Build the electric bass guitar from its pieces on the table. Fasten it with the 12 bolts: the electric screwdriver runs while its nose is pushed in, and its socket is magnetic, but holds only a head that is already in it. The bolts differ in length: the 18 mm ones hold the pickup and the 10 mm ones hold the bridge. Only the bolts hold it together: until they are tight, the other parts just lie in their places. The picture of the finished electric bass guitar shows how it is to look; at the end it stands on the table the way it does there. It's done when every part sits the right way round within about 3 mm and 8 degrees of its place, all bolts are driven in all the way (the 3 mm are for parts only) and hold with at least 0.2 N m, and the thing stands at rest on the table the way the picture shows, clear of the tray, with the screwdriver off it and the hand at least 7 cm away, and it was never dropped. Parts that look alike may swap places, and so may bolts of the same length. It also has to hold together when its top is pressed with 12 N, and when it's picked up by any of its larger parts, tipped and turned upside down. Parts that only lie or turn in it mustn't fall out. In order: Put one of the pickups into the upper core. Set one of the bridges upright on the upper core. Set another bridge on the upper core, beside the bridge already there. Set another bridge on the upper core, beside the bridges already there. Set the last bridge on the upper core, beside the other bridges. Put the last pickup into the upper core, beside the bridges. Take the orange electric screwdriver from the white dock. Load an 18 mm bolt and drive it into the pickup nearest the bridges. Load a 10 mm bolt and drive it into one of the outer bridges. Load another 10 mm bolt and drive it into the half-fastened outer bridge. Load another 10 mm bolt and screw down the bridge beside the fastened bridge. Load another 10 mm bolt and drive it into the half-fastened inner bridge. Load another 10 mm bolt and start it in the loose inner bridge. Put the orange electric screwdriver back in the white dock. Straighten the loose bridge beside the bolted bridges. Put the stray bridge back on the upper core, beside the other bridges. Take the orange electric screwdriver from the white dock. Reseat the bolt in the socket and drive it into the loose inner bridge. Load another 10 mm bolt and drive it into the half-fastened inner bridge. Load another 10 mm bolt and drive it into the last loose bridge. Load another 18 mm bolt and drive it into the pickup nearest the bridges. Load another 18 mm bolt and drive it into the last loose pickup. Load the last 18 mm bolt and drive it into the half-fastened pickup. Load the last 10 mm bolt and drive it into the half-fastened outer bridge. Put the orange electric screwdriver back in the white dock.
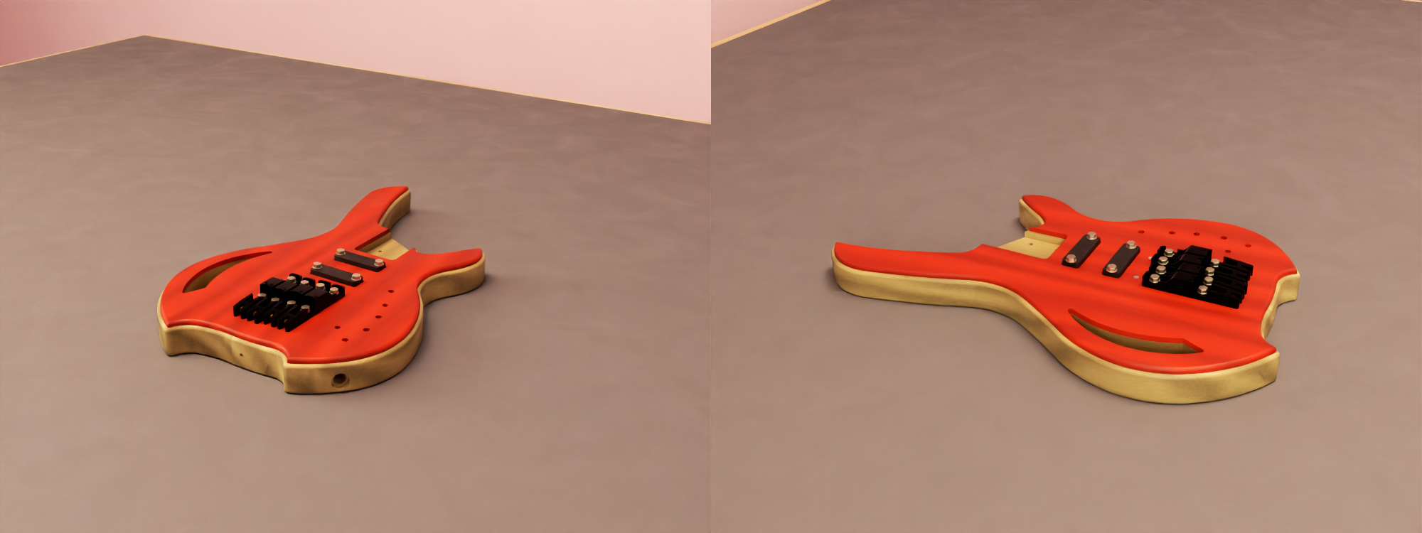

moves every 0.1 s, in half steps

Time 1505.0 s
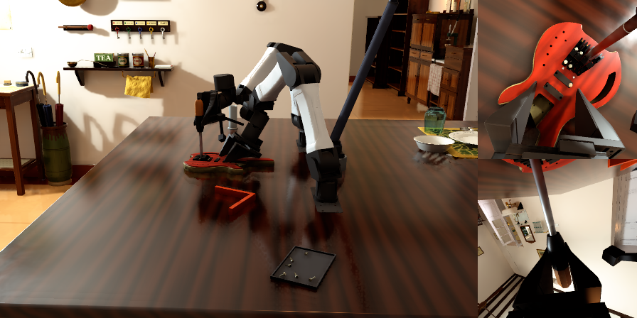C517 R468594646452508412588501452027 L490626642455588487472500596072

hold
hold
hold
hold
hold
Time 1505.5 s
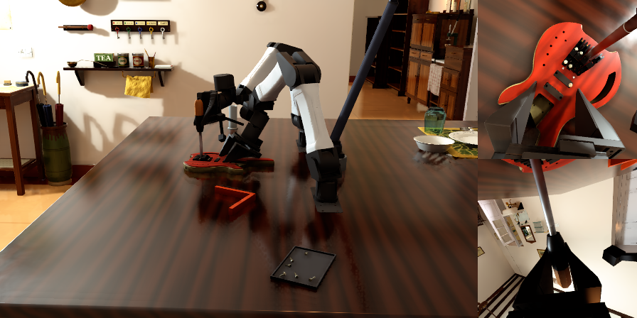C517 R468594646452508413588500452026 L490626642455588487472500596072

hold
hold
hold
hold
hold
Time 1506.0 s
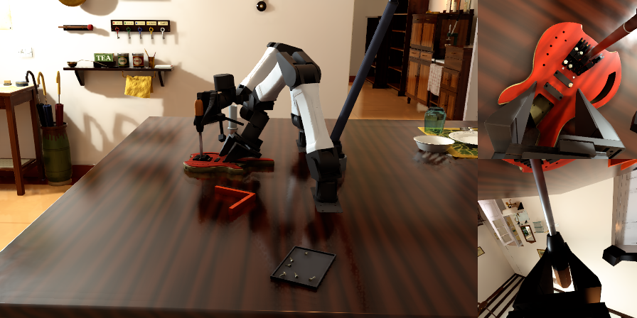C517 R468594646452508412588500452027 L490626642455588487472500596072

hold
hold
hold
hold
hold
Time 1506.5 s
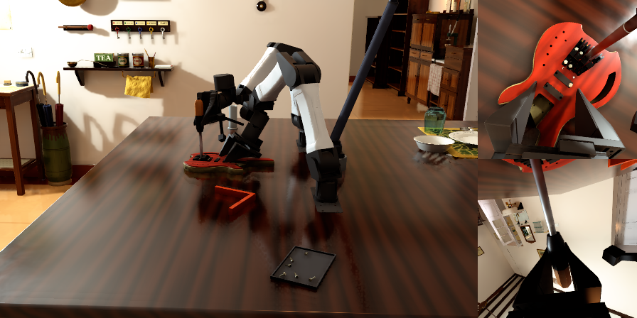C517 R468594646452508412588500452027 L490626642455588487472500596072

hold
hold
hold
hold
hold
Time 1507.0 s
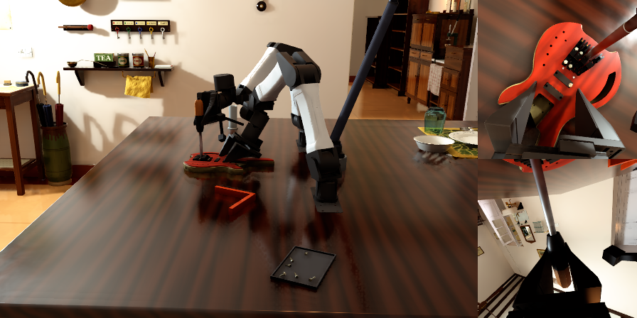C517 R468594646452508412588501452027 L490626642455588487472500596072

hold
hold
hold
hold
hold
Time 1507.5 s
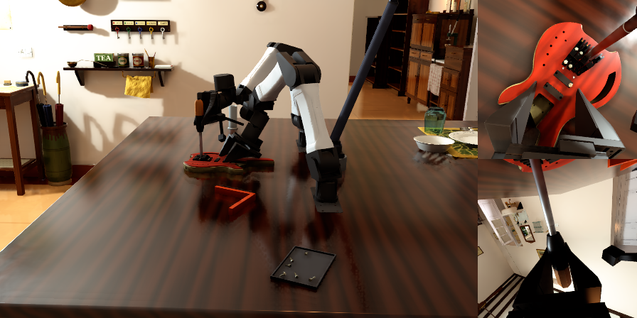C517 R468594646453508412588501453027 L490626642455588487472500596072

hold
hold
hold
hold
hold
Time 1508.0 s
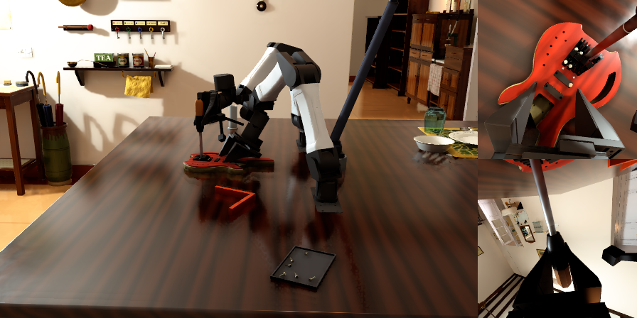C517 R468594646453508412588501453027 L490626642455588487472500596072

hold
hold
hold
hold
hold
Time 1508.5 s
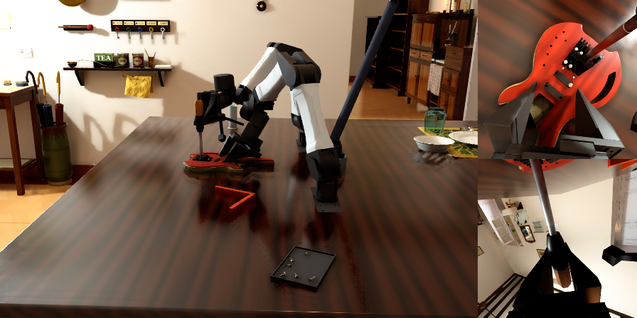C517 R468594646452508412588501452027 L490626642455588487472500596072

hold
hold
hold
hold
hold
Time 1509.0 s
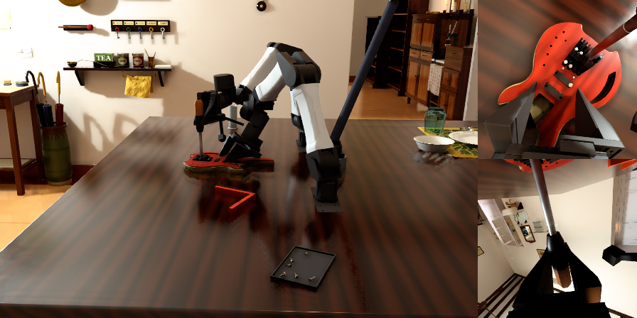C517 R468594646452508412588501452027 L490626642455588487472500596072

hold
hold
hold
hold
hold
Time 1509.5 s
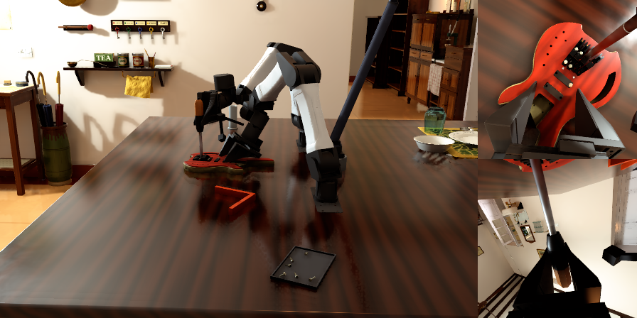C517 R468594646452508412588501452027 L490626642455588487472500596072

hold
hold
hold
hold
hold
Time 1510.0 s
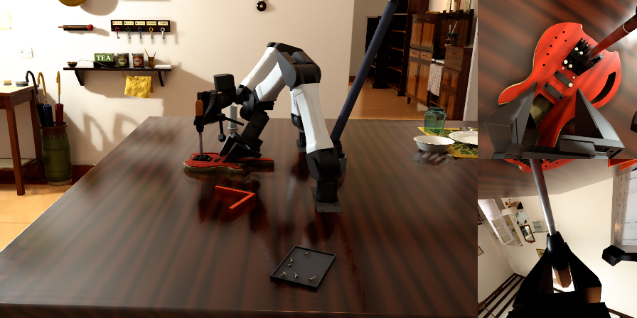C517 R468594646453508412588501452027 L490626642455588487472500596072

hold
hold
hold
hold
hold
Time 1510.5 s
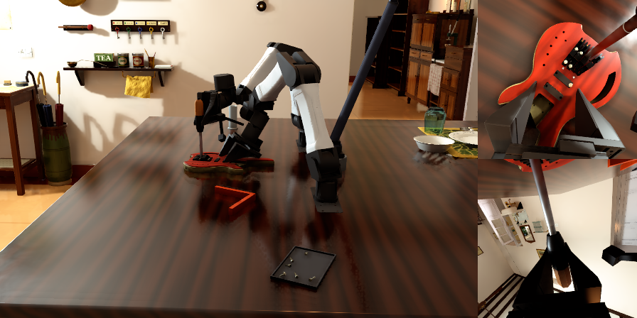C517 R468594646453508412588501453027 L490626642455588487472500596072

hold
hold
hold
hold
hold
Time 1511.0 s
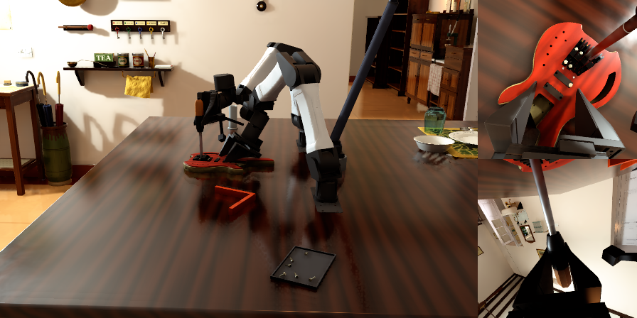C517 R468594646452508412588501452026 L490626642455588487472500596072

hold
hold
hold
hold
hold
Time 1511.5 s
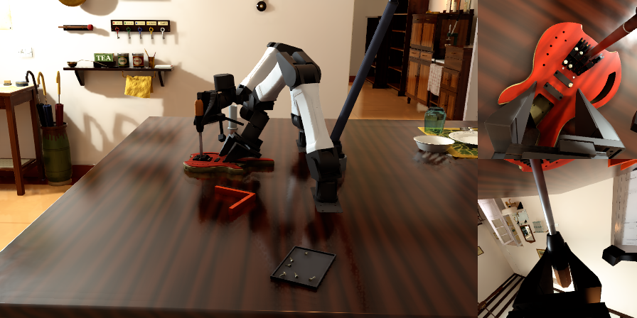C517 R468594646452508412588501452027 L490626642455588487472500596072

hold
hold
hold
hold
hold
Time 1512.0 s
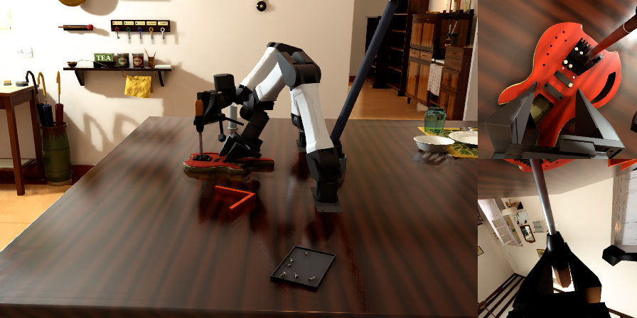C517 R468594646452508412588501452027 L490626642455588487472500596072

hold
hold
hold
hold
hold
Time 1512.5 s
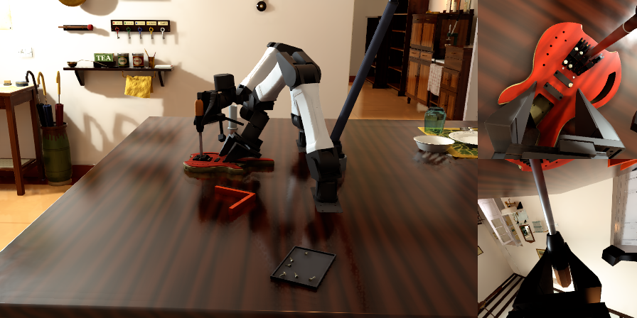C517 R468594646453507412588501453027 L490626642455588487472500596072

hold
hold
hold
hold
hold
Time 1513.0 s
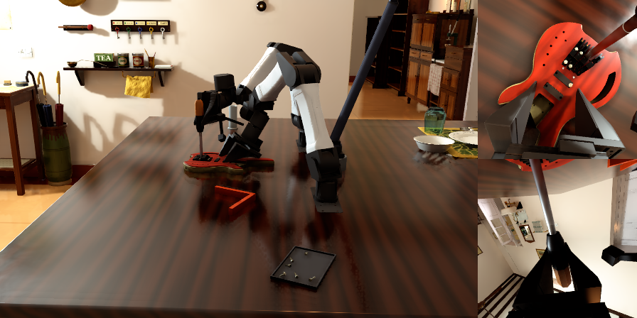C517 R468594645453507412588501453027 L490626642455588487472500596072

hold
hold
hold
hold
hold
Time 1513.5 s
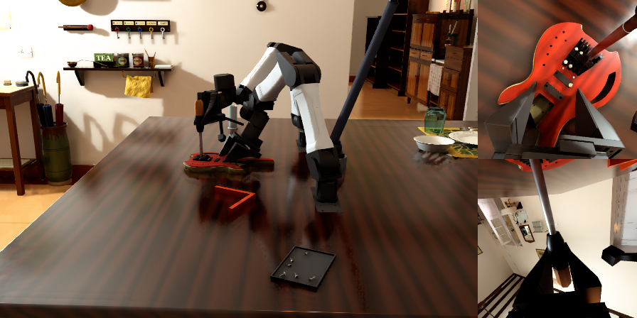C517 R468594646453507412588501453027 L490626642455588487472500596072

hold
hold
hold
hold
hold
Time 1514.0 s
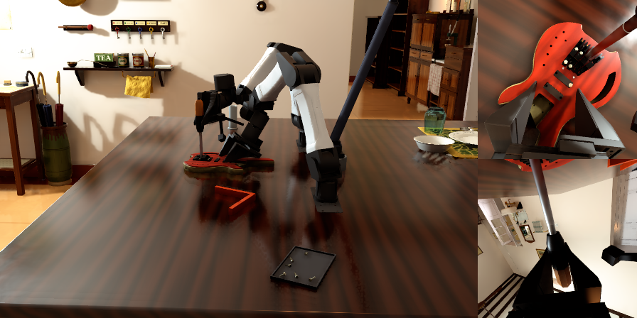C517 R468594646453507412588501453027 L490626642455588487472500596072

hold
hold
hold
hold
hold
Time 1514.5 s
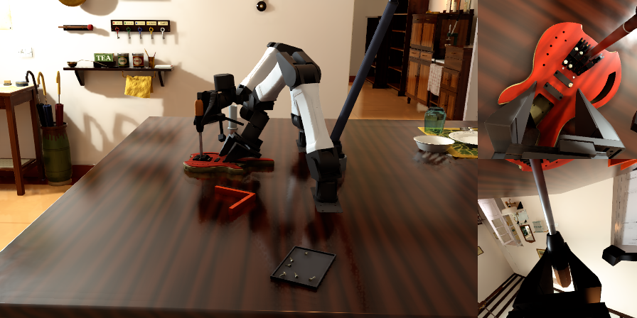C517 R468594646452508412588501452027 L490626642455588487472500596072

hold
hold
hold
hold
hold
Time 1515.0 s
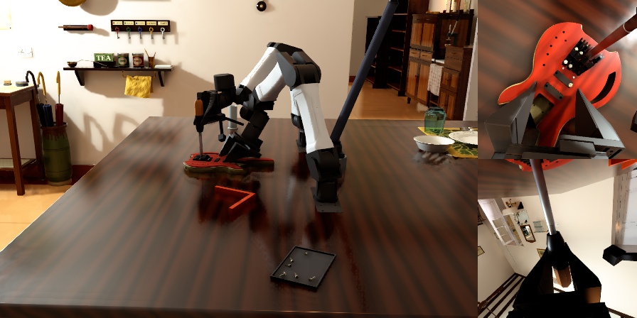C517 R468594646452507413588501452027 L490626642455588487472500596072

hold
hold
hold
hold
hold
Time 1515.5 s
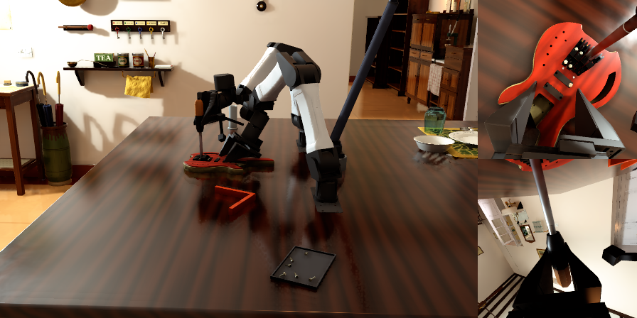C517 R468594646452507412588501452026 L490626642455588487472500596072

hold
hold
hold
hold
hold
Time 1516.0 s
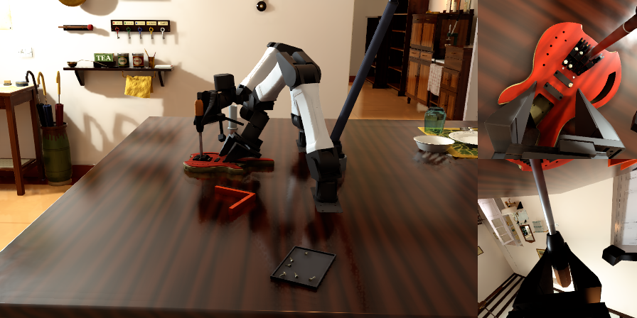C517 R468594646453507412588501452027 L490626642455588487472500596072

hold
hold
hold
hold
hold
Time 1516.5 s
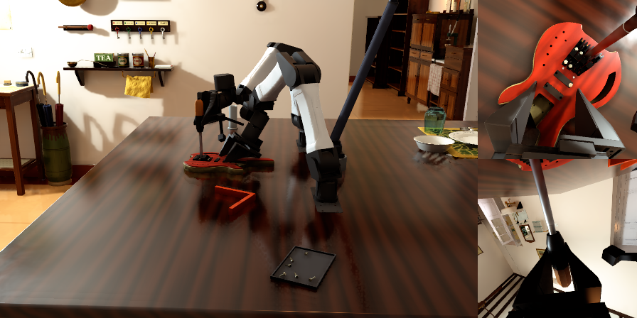C517 R468594646453507412588501453027 L490626642455588487472500596072

hold
hold
hold
hold
hold
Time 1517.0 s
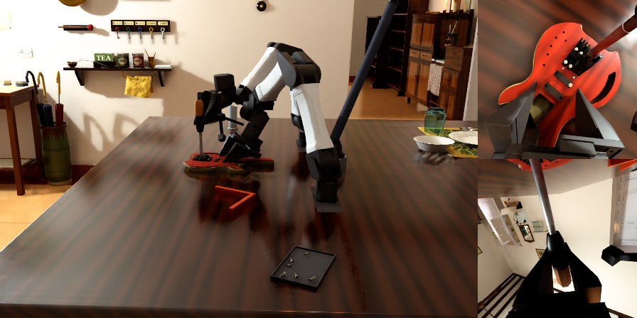C517 R468594645453507412588502453027 L490626642455588487472500596072

hold
hold
hold
hold
hold
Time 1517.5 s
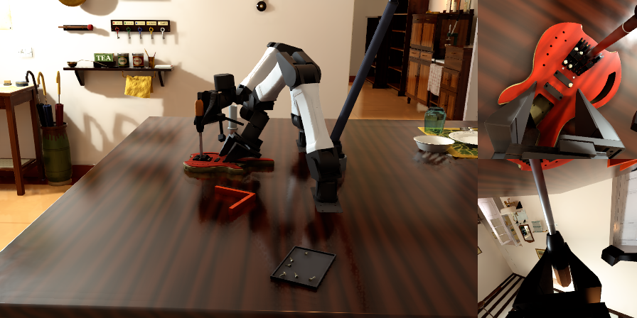C517 R468594645453507412588502453027 L490626642455588487471500596072

hold
hold
hold
hold
hold
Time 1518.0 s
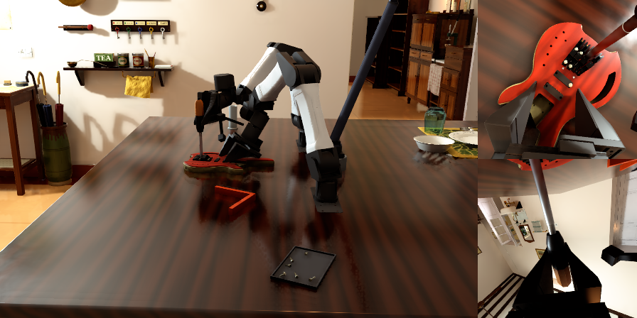C517 R468594645453507412588502453027 L490626642455588487471500596072

hold
hold
hold
hold
hold
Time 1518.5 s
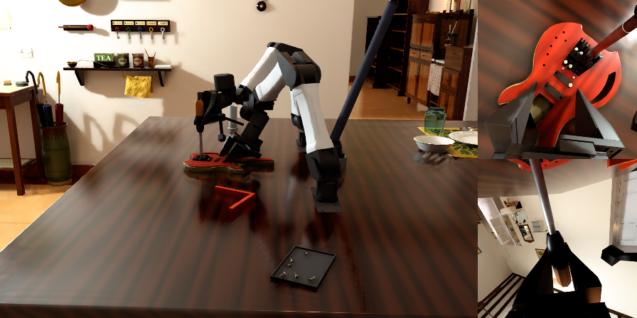C517 R468594645453507412588502453027 L490626642455588487471500596072

hold
hold
hold
hold
hold
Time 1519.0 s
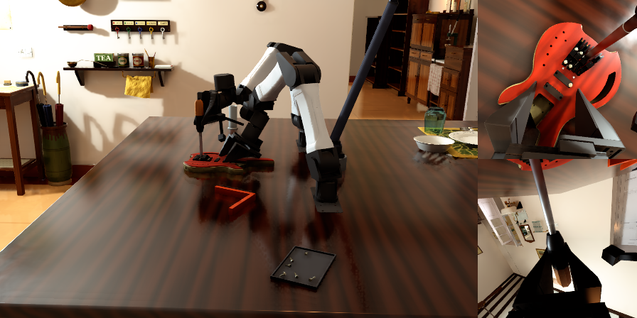C517 R468594646453507412588501453027 L490626642455588487471500596072

hold
hold
hold
hold
hold
